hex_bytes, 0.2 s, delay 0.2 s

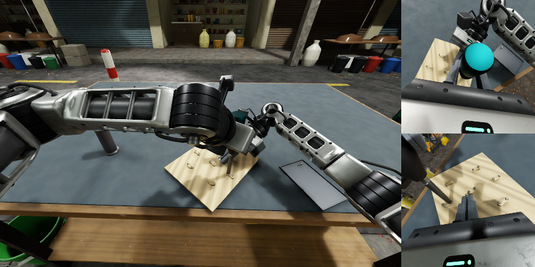R 73 358 335, -73 57 -38, -46 0 89, 2. L 86 244 293, 44 70 56, 79 0 -61, 34. Base. Camera 380, 0 60 80, 100 0 0

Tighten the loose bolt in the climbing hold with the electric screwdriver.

800800800800800800F5F863813797800800800FFF800800800
